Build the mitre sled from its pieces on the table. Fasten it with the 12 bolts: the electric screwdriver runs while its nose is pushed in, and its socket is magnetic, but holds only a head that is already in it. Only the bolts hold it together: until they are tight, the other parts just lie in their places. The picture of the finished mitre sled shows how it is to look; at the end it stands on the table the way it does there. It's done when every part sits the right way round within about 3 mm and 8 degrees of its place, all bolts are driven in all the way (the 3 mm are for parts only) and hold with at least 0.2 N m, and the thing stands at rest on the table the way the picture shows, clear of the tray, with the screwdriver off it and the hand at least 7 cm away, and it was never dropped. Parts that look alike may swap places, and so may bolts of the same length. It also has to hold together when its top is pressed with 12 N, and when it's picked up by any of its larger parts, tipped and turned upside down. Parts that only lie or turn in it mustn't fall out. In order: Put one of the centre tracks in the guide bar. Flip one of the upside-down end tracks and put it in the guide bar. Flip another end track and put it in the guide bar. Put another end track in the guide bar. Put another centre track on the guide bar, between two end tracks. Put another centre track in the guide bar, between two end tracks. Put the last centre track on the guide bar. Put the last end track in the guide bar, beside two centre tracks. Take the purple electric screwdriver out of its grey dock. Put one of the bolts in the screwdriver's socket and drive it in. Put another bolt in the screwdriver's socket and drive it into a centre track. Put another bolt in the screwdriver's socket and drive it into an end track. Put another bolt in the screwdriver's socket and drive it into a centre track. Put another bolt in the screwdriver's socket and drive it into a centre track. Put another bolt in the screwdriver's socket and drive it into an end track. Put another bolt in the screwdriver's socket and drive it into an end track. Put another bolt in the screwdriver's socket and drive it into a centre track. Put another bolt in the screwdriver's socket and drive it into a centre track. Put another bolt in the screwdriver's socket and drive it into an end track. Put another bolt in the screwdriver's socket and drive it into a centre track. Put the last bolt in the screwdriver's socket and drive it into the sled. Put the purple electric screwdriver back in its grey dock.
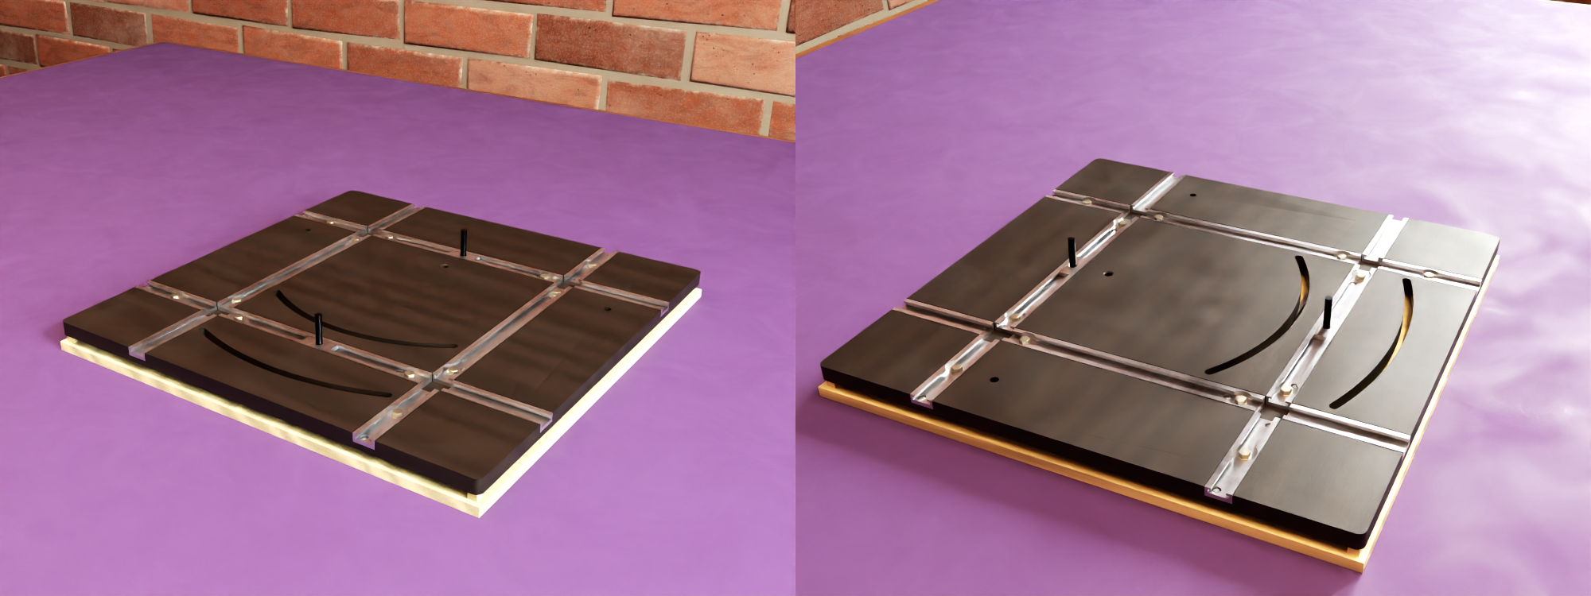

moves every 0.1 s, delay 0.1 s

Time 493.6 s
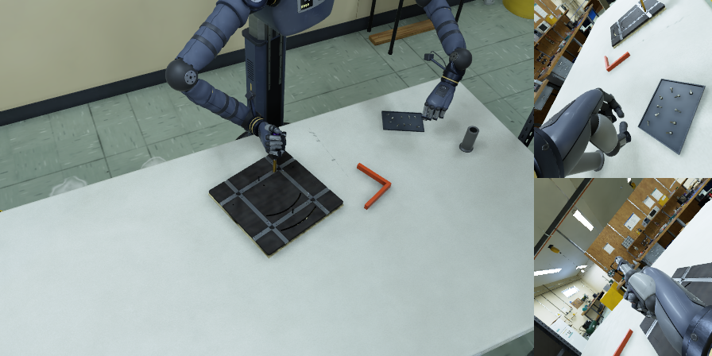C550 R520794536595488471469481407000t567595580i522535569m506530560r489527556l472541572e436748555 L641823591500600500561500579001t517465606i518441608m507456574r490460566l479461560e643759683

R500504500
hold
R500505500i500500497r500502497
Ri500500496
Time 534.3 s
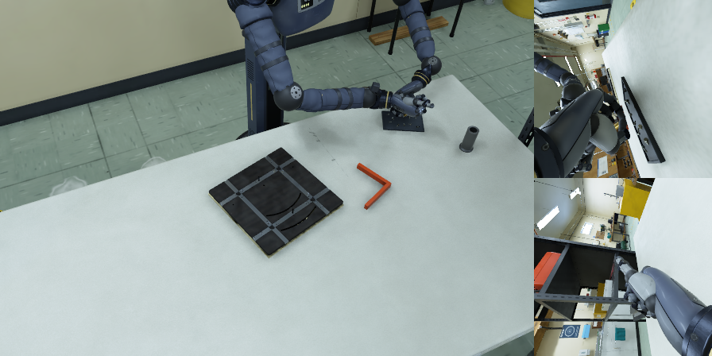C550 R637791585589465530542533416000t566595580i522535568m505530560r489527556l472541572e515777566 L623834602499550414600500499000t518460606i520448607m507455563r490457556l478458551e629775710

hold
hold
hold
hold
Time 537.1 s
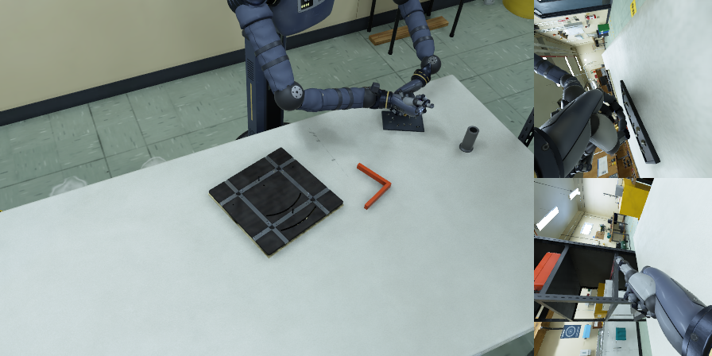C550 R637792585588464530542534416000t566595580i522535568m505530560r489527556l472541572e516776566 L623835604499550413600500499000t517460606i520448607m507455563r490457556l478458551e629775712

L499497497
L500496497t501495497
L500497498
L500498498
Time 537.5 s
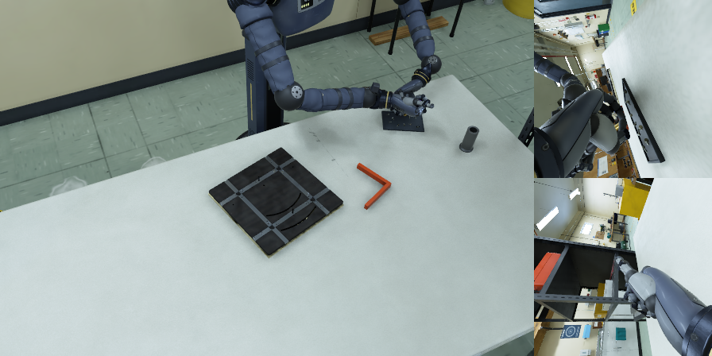C550 R637791585588464530542534416000t566595580i522535568m505530560r489527556l472541572e516776566 L623834603499550414600500499000t518460606i520448607m507455563r490457556l478458551e630775711

L500498497
L500499497
L500500497t500495498
L500500497
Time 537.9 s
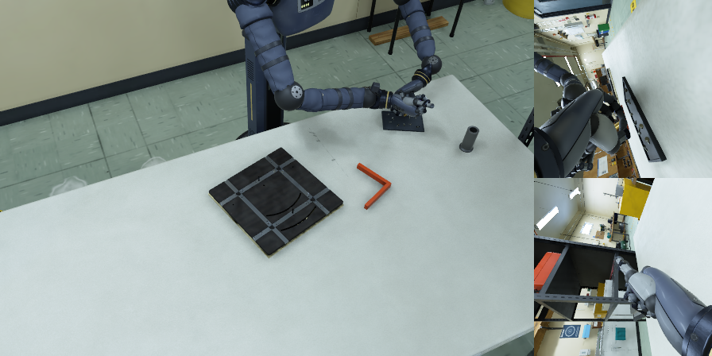C550 R637792585588465530542534416000t566595580i522535568m505530560r489527556l472541572e516776566 L623833602499550413600500499000t519460606i520448607m507455563r490457556l478458551e630775710

L500500498
L500500498
hold
hold
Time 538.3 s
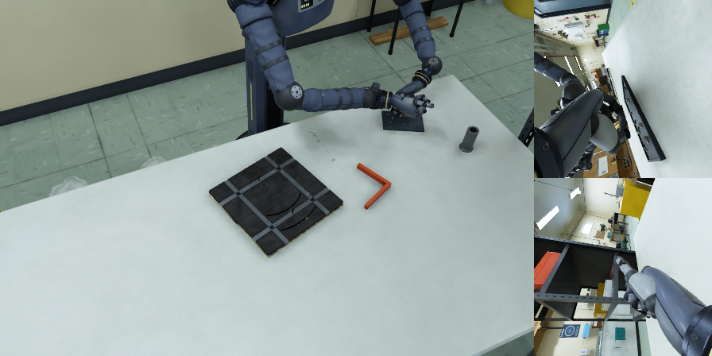C550 R637791585588465531543533416000t566595580i522535568m505530560r489527556l472541572e516776565 L624834601499550413600500499000t519460606i520448607m507455563r490457556l478458551e630775710

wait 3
L499499500501500500500t500494497
L499499500503500500500i501506497
L500498500505500500500
L500497501509500500500
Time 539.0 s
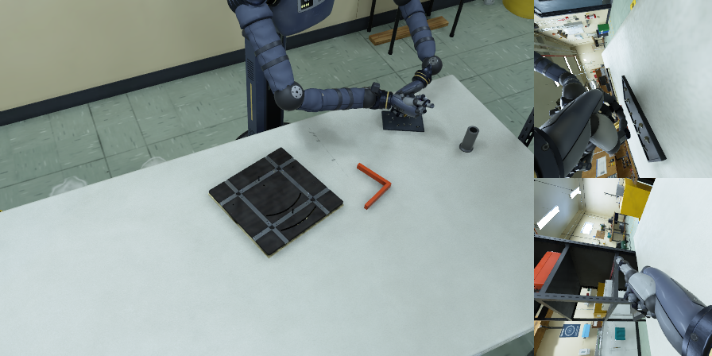C550 R637792585588465531543533416000t566595580i522535568m505530560r489527556l472541572e516776565 L623834602499553415600500499000t519460606i520448607m507455563r490457556l478458551e631774709

L500497501512500500500t500494496i500506496
L499497501513500500500
L500496502512500500500
L500496501510500499500
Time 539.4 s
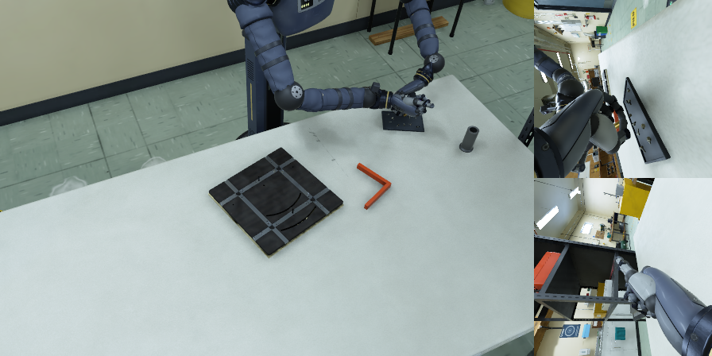C550 R637791585588465531542534416000t566595580i522535568m505530560r489527556l472541572e516776565 L623833602499566425600500499000t519460606i519448607m507455563r490457556l478458551e635769707

Rr499501497 L499497501506500499500
L499498500502500500500
L499498500499500501500
Rr500502496 L500497499495500501500t499493496
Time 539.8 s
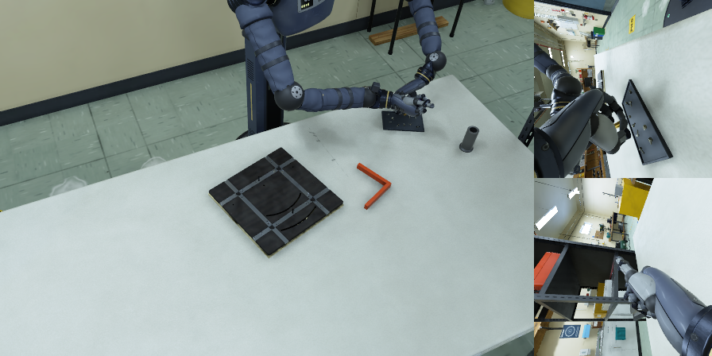C550 R637791585589465530542534416000t566595580i522535567m505530560r489527556l472541572e516776566 L623833603500572430600500499000t519460606i519448607m507455563r490457556l478458551e636768706

L500496498493500500500
L500495498491500500500
L500494497491500500500
L500495497493500500500
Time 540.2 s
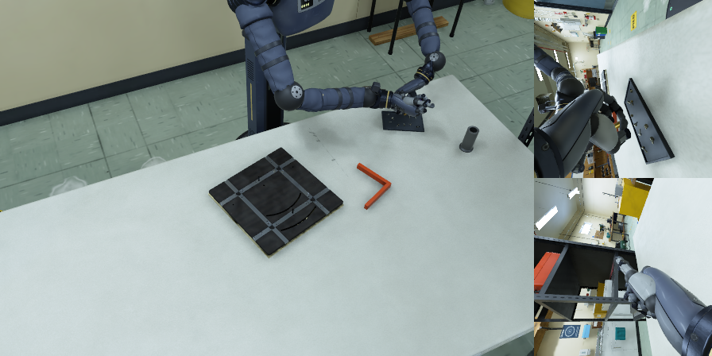C550 R637791585589465530542534416000t566595580i522535567m506530560r489527555l472541572e516776565 L623832602499564423600501499000t519460607i519448607m507455563r490457556l478458551e634770708

L500496497495500500500
hold
hold
Lt498493496
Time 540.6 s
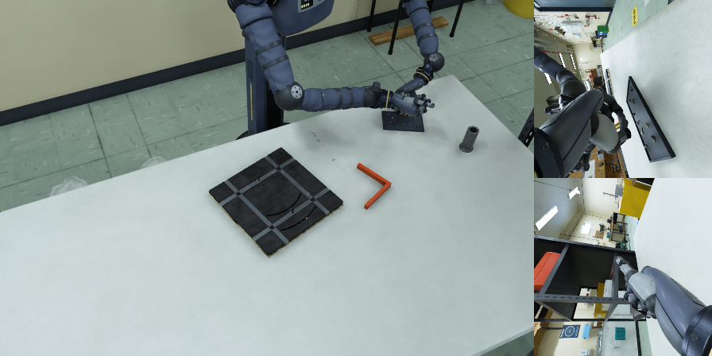C550 R637791585589465530542534416000t566595580i522535567m506530560r489527555l472541572e516776565 L623831602499560420600501499000t520460607i519448607m507455563r490457556l478458551e633771709

Li501506497
Lt497493496i501505497
L500497499t497495497i501504498
L500499500i501503498
L500502502t496496497m500500501
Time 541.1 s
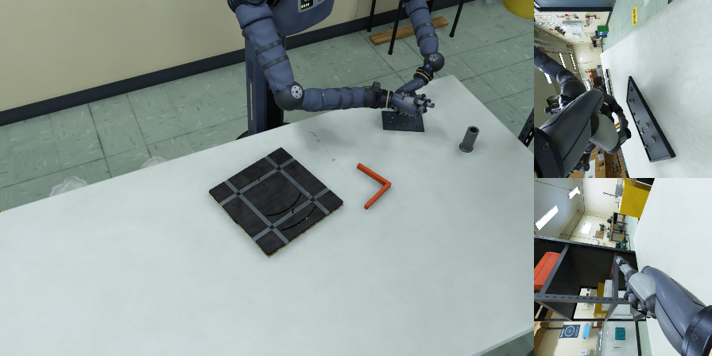C550 R637791585589465530542534416000t566595580i522535567m506530560r489527555l472541572e516776565 L623832602499559420600501499000t520460607i520448607m507455563r490457556l478458551e633771709

L500505504t497497498i500502499r500501501l501501501
L500507505m500501502r500501502l501501502
L500508505m500501503
L500507505501500499500r500501502l500501502
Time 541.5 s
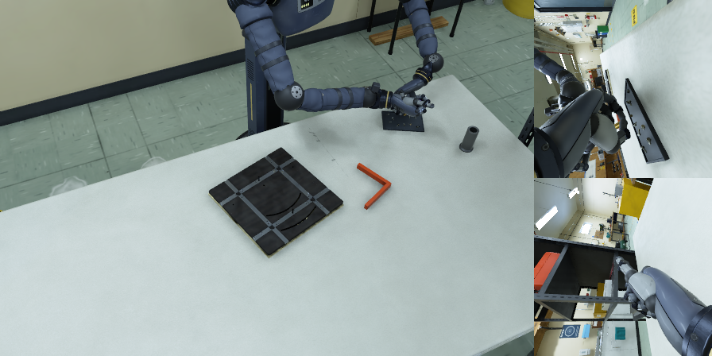C550 R637792585589465530542534416000t566595580i522535567m505530560r489527555l472541572e516776566 L623834604499559419600501499000t518460607i519448608m507455564r490458558l479459552e632772710

L500505504m500500502r500501502
Lt500498499i500502499m500500502l500500502
hold
L499500501r500500501
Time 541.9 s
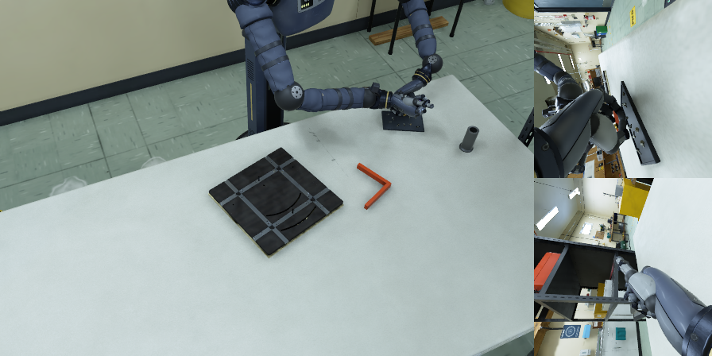C550 R637792585588464530542534416000t566595580i522535567m505530560r489527555l472541572e516776566 L623836605499560420600500499000t517460606i519447608m507456567r490459560l478460554e632772710

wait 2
Lm500500501
Ll501501501
Lr500500501
R499499500 L500500502
R499496498 L499501503501500501500
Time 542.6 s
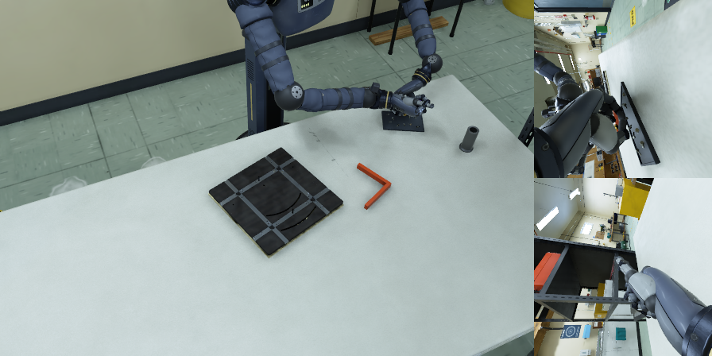C550 R637791585588464530542534416000t566595580i522535567m505530560r489527555l472541572e516776566 L623836605499560420600500499000t517460607i519447608m507456569r490459561l479460556e632772710

R498491494 L499502504503499501500
R494487491498500500500 L499501502507498502500
R484485488495501501500 L498498500511497504500
R474484486493501501500e476489479 L498496497515497506500
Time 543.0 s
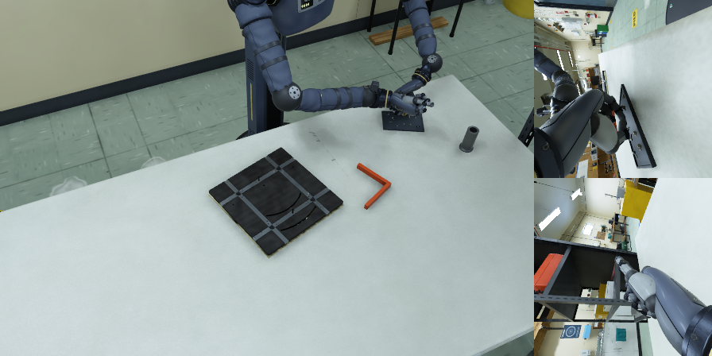C550 R633787582589466531542531415000t566595580i522535567m505530560r489527555l472541572e512774562 L623836606499567426600504502000t517460607i519447608m507456569r490459561l479460556e634770709

R464485484490501501500 L498496496516497507500
R457487484488501501500 L498496495516497507500
R454487484486501500500e458485478 L497497496517497508500
R452487485485501500500 L497496496517497508500
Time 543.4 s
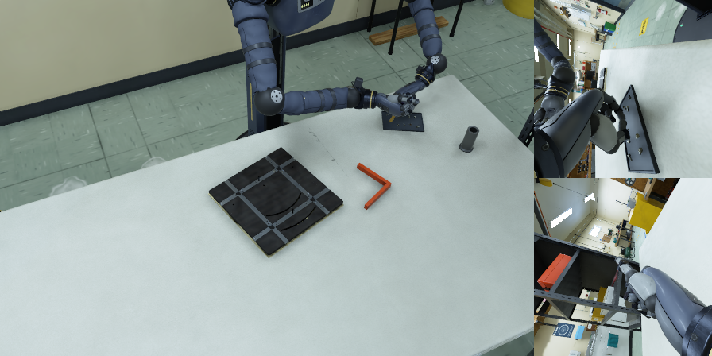C550 R616781574590472534540516410000t566595580i522535567m505530559r489527555l472541572e496769552 L622835605494583444599514509000t517460606i519447608m507456569r490459561l479460556e637768702

R451488486486500500500 L498496496516496508500
R451489487486500500500e455481487 L498497495515496509500
R452490488486500499500 L499498496516497509500
R455491489486500499500 L498498496516497510500
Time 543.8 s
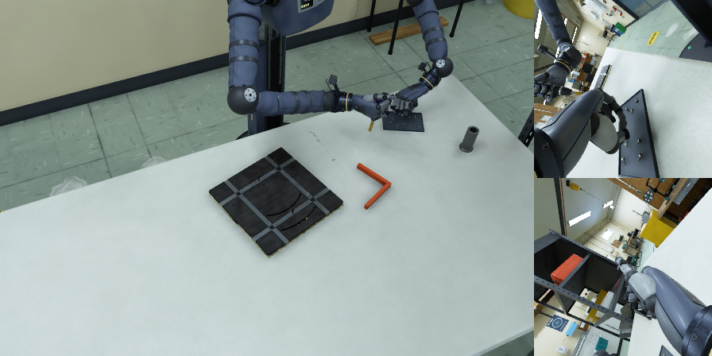C550 R595777569590480538539497408000t566595580i522535567m505530559r489527555l472541572e476761546 L621835604484592465595523518000t517460606i519447608m507456569r490459561l479460556e639767693

R457493489487500500500e461480497 L499497495515496510500
R463495490489500500500 L499499496514497509500
R475496493492500500500 L498501496512497509500
R486498497 L498505497510498507500
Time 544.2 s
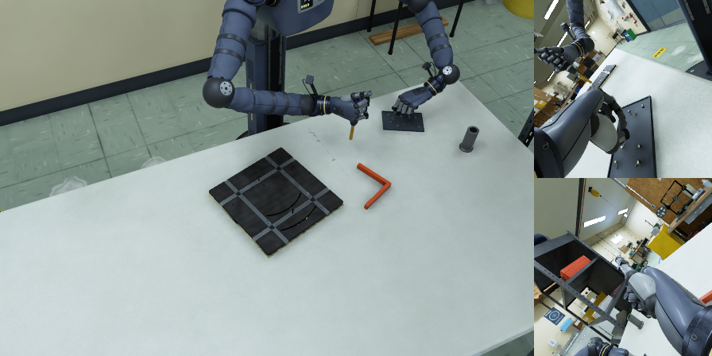C550 R579775564590486540538482409000t566595580i522535567m505530559r489527555l472541572e461754545 L620835603472594483590532529000t517460606i519447608m507456569r490459561l479460556e638768684

R495499499498499500500 L500509499506499504500
L500512500503499502500
L500511501
R499500500500500500500 L500507500
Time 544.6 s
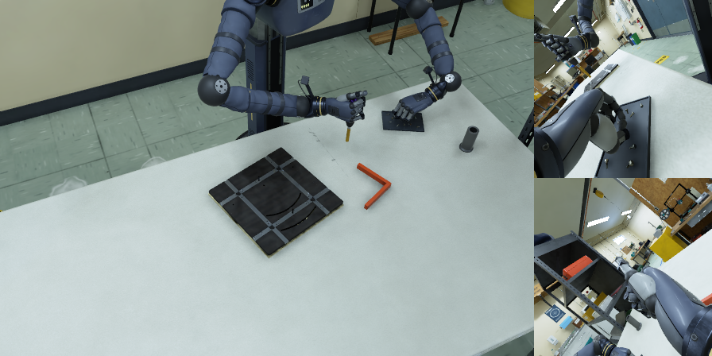C550 R578774564590487541539481410000t566595580i522535567m505530559r489527555l472541572e460753545 L619839603467594489588534532000t517460606i519447608m507456569r490459561l479460556e636770680

L499503500
L499502500
hold
hold
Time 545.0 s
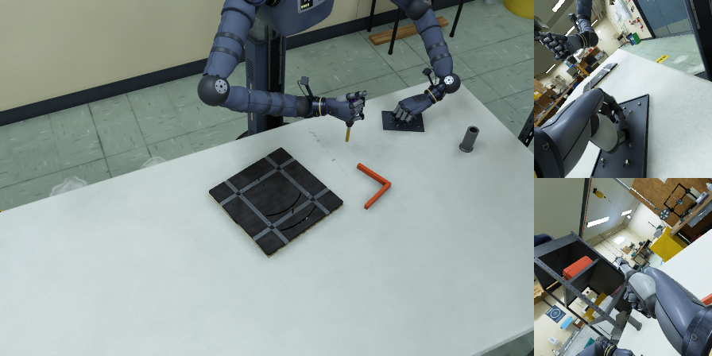C550 R578775564590486541538481410000t566595580i522535567m505530559r489527555l472541572e460753545 L619840602468594489588534532000t517460606i519447608m507456569r490459561l479460556e636770679

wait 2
Lt500499499
Lt500499500i500501500
Lt500501500i500499500
Lt500503500i500498500
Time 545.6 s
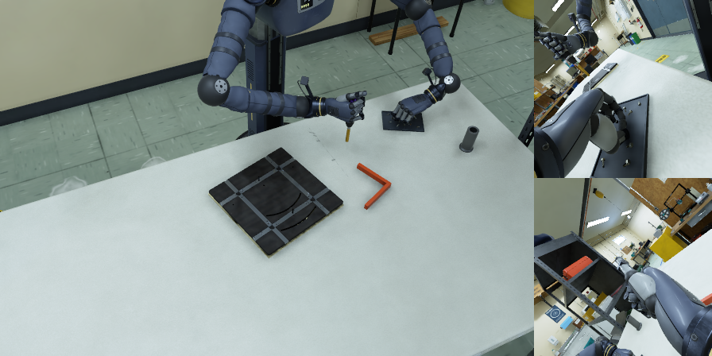C550 R578775564590486541538481410000t566595580i522535567m505530559r489527555l472541572e460753545 L619840602468594489588534532000t517460606i519447608m507456569r490459561l479460556e636770679

Lt500504500i500496500
Lt500505501i499495500
Lt500505501
R501499501 Lt500505501
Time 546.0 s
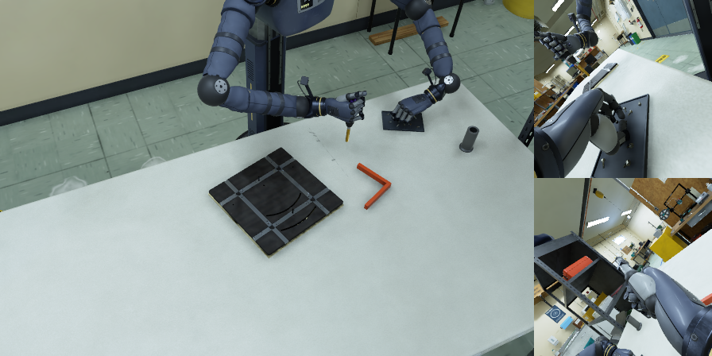C550 R578775564590486541538481410000t566595580i522535567m505530559r489527555l472541572e460753545 L619840602468594489588534532000t517462606i518442608m507456569r490459561l479460556e636770679

Lt500505501
Lt500505501
Lt500506502
hold
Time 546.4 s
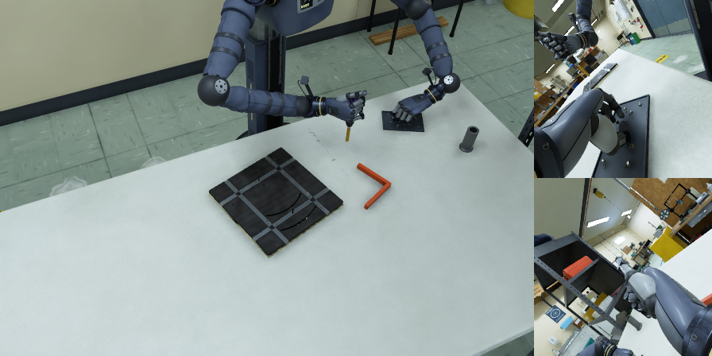C550 R578774564590486541538481410000t566595580i522535567m505530559r489527555l472541572e460753545 L619839602468594489588534532000t517464605i518442608m507456569r490459561l479460556e636770679

hold
Lt500505502
hold
L501502501
L501501501
L502497501t500504502
L503493500500499499500
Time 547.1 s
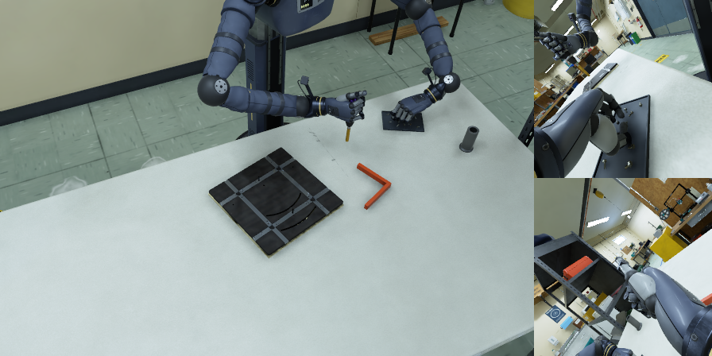C550 R578774564590486541538481410000t566595580i522535567m505530559r489527555l472541572e460753545 L619839602468594489589534532003t517467606i518442608m507456569r490459561l479460556e637769680

L506486496501497496500t500500501m500500501r500500501l500500501
L510481493503495493500t500496499m500500502r500500502l500500502
L515479491504493490500
L518480489505490489500m499500502r500500502l500500502
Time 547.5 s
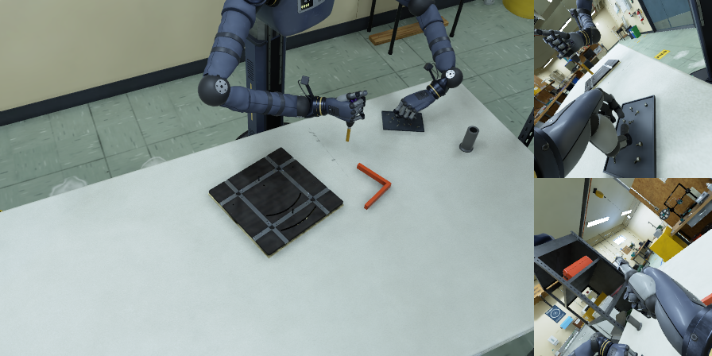C550 R578774564590486541538481410000t566595580i522535567m505530559r489527555l472541572e460753545 L623833600476597490589526538003t517467607i518442608m507456570r490459563l479460557e640764682

L518481489505488490500m499500502r500500502
L518483489505486491500
L517485489504485493500m500500502r500501501l500500501
L517487489503484494500m500500502r500501501
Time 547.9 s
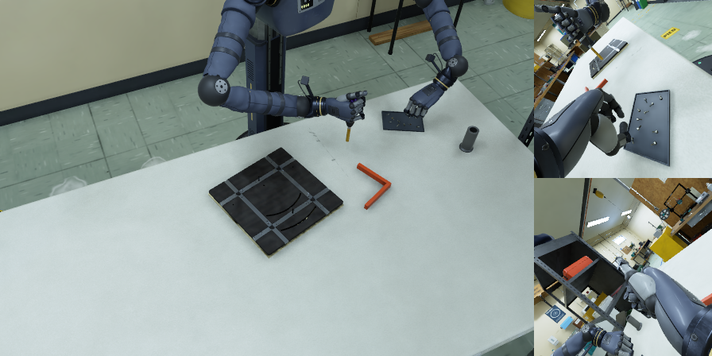C550 R578774564590486541538481410000t566595580i522535567m505530559r489527555l472541572e460753545 L632825596492600495583509556001t517465606i518441608m506456572r490459565l479460559e644758683

L517489490503483496500
L515491491503484497500
L512496493502486498500m500500501
L509500495501489498500
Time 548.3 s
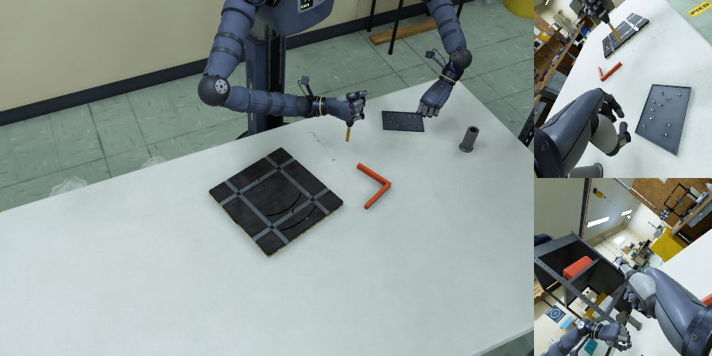C550 R578774564590486541538481410000t566595580i522535567m505530559r489527555l472541572e460753545 L639821592498600499567502574001t517465606i518441608m506456573r490460566l479460559e646754683

L505504498501494499500
L501505499500498499500
hold
L500501500500500500500
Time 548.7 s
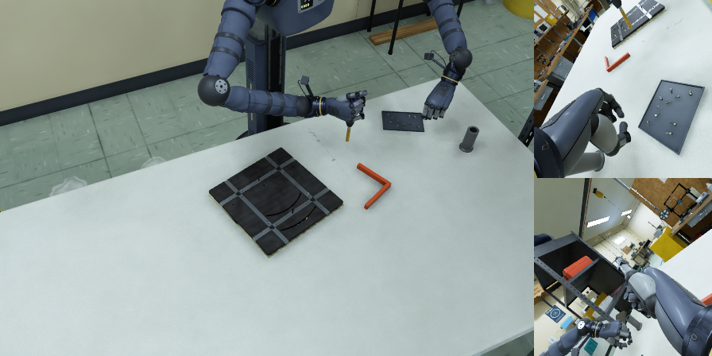C550 R578774564590486541538481410000t566595580i522535567m505530559r489527555l472541572e460753545 L641823591500600500561500579001t517465606i518441608m506457574r490460566l479460559e645754683

hold
hold
hold
R502500500501500500500 L500499500499501499500
R506500500503500500500 L500498500498502498500
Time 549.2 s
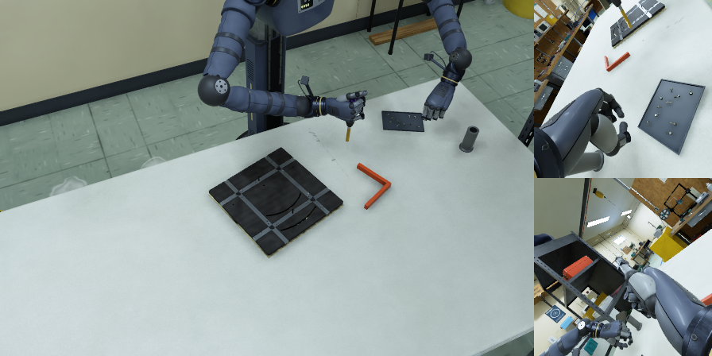C550 R578774564590486541538481410000t566595580i522535567m505530559r489527555l472541572e461753545 L641823591500600500561500579001t517465606i518441608m506457574r490460566l479460559e645754683

R514501500507500500500 L501498500496505496500
R524502500511499501500 L502498501494508493500
R532503501515499501500e529510498 L504498501492510491500
R538504502516499500500 L505497501491511491500
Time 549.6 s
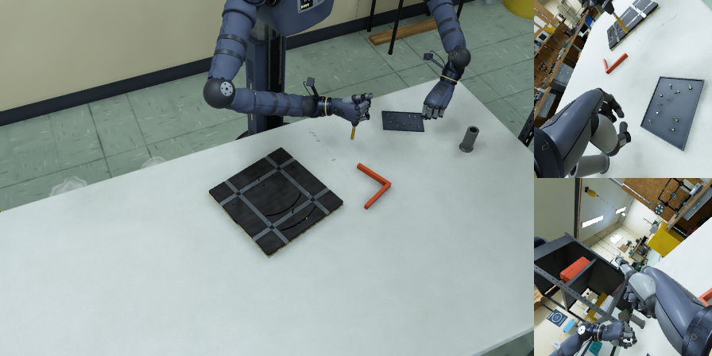C550 R586775564590481540539493408000t566595580i522535567m505530559r489527555l472541572e469757545 L642822590508599493568500573001t517465606i518441608m506457574r490460566l479460559e646754685

R541507505517499500500 L504497501490511492500
R543510508516500500500 L504498501490511492500
R545510512515500501500e544516509 L504499501489512492500
R546509515513499501500 L505498501489512492500
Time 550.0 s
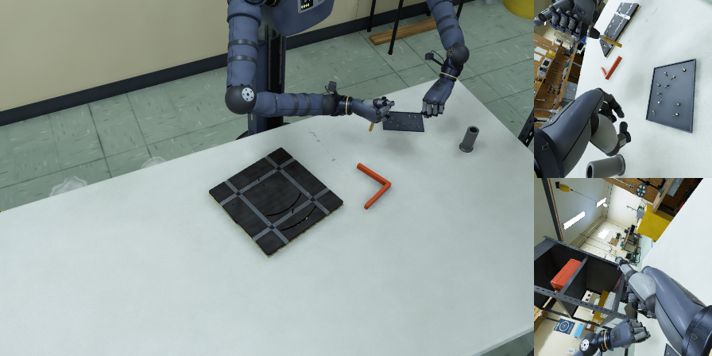C550 R604778566589470535541515410000t566595580i522535567m505530559r489527555l472541572e486765548 L644821590518595476579501561001t517465606i518441608m506457574r490460566l479460559e645755690

R545508518511499501500 L506499501489512493500
R543509520509500501500e543513518 L506499501489511494500
R541509521507500501500 L505501502488511494500
R539508521505500501500 L505501502488512494500
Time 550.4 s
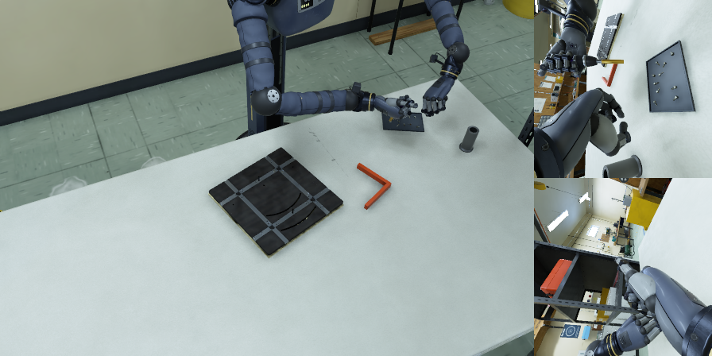C550 R624782574588465531542529414000t566595580i522535567m505530559r489527555l472541572e505771555 L647820590521588457589501546001t517465606i518441608m506457574r490460566l479460559e644757694

R532510519503500501500e533508520 L506502501488512495500
R522512516 L506501500487512496500
R511514513501501501500 L506503501487512496500
R504513511 L506503500487512496500
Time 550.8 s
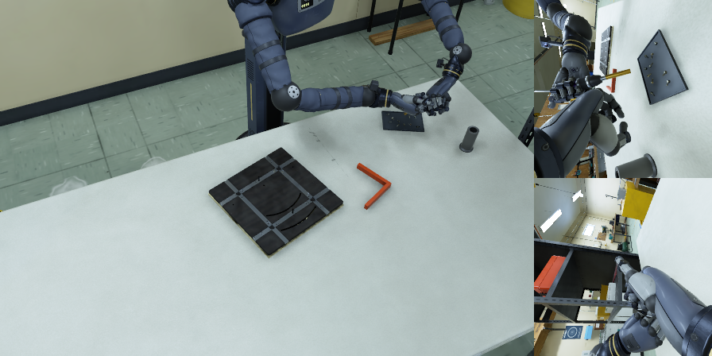C550 R636787582588463530542533415000t566595580i522535567m505530559r489527555l472541572e515774564 L649820589518576438596501529001t517465606i518441608m506457574r490460566l479460559e642762696

R500511508 L506504500487512497500
R499507505 L506504500486512498500
R500504503 L506504500487511498500
L506504500488510498500
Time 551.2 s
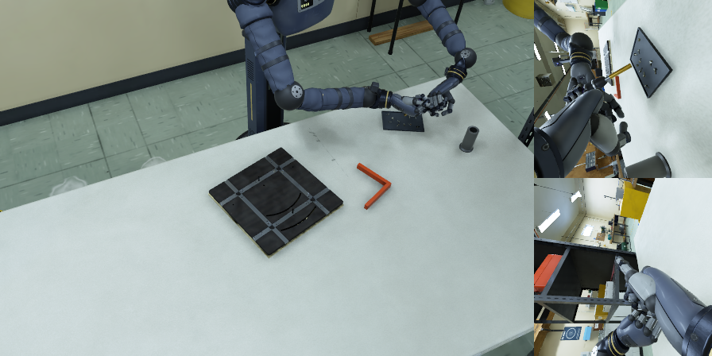C550 R636791585589464529541533415000t566595580i522535567m505530559r489527555l472541572e516776566 L652821589508561421599501511001t517465606i518441608m506457574r490460566l479460559e639767693

L505504499490508499500
L503503499493506499500
L501501500496503499500
hold
